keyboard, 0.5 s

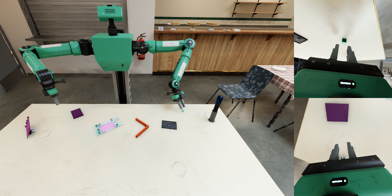R -638 570 769, 0 100 0, 74 0 -67, 28. L 313 704 904, 39 82 -42, 73 0 68, 28. Base. Camera 1510, 1 56 83, 100 -1 0

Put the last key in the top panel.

L> a1 f26 w2 q3
